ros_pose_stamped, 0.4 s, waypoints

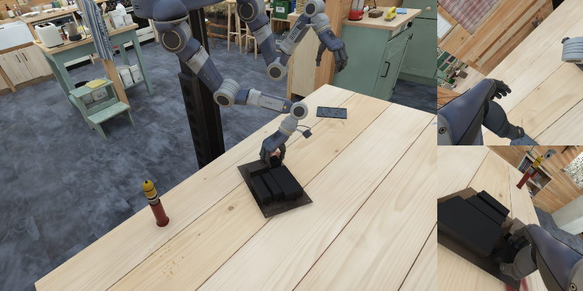R 451 -94 800, 2 -1 -100, -42 -91 0, 34, tips 14 19 125, 21 68 126, 4 67 125, -13 68 122, -28 63 109. L 445 270 1082, 0 0 -100, -98 17 0, 82, tips 15 2 124, 21 -95 125, 4 -95 125, -13 -96 122, -28 -96 106. Base. Camera 940 -754 1562, -62 48 -62, 68 72 -12
right_pose: {position: {x: 0.4511, y: -0.0938, z: 0.8001}, orientation: {x: 0.977, y: -0.213, z: 0.012, w: 0.005}}
right_gripper: {position: 0.0337}
right_thumb: {thumb_x: 0.0145, thumb_y: 0.0188, thumb_z: 0.1246}
right_index: {index_x: 0.0214, index_y: 0.0681, index_z: 0.1257}
right_middle: {middle_x: 0.0038, middle_y: 0.0668, middle_z: 0.1250}
right_ring: {ring_x: -0.0127, ring_y: 0.0678, ring_z: 0.1216}
right_little: {little_x: -0.0275, little_y: 0.0632, little_z: 0.1092}
left_pose: {position: {x: 0.4450, y: 0.2700, z: 1.0823}, orientation: {x: 0.643, y: -0.766, z: 0.001, w: 0.001}}
left_gripper: {position: 0.0817}
left_thumb: {thumb_x: 0.0147, thumb_y: 0.0017, thumb_z: 0.1242}
left_index: {index_x: 0.0212, index_y: -0.0949, index_z: 0.1251}
left_middle: {middle_x: 0.0041, middle_y: -0.0952, middle_z: 0.1254}
left_ring: {ring_x: -0.0129, ring_y: -0.0956, ring_z: 0.1220}
left_little: {little_x: -0.0276, little_y: -0.0963, little_z: 0.1065}
base: {forward: 0.0000, left: 0.0000, turn_left: 0.000}

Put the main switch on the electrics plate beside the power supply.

right_pose: {position: {x: 0.4511, y: -0.0936, z: 0.7999}, orientation: {x: 0.977, y: -0.212, z: 0.013, w: 0.004}}
right_gripper: {position: 0.0517}
right_thumb: {thumb_x: 0.0144, thumb_y: 0.0148, thumb_z: 0.1247}
right_index: {index_x: 0.0214, index_y: 0.0781, index_z: 0.1256}
right_middle: {middle_x: 0.0039, middle_y: 0.0863, middle_z: 0.1253}
right_ring: {ring_x: -0.0127, ring_y: 0.0788, ring_z: 0.1216}
right_little: {little_x: -0.0276, little_y: 0.0807, little_z: 0.1094}
left_pose: {position: {x: 0.4448, y: 0.2704, z: 1.0823}, orientation: {x: 0.643, y: -0.766, z: 0.001, w: 0.000}}
left_gripper: {position: 0.0821}
left_index: {index_x: 0.0205, index_y: -0.0956, index_z: 0.1250}
left_middle: {middle_x: 0.0036, middle_y: -0.0949, middle_z: 0.1254}
left_ring: {ring_x: -0.0129, ring_y: -0.0954, ring_z: 0.1220}
left_little: {little_x: -0.0278, little_y: -0.0960, little_z: 0.1065}
base: {forward: 0.0001, left: 0.0002, turn_left: 0.000}
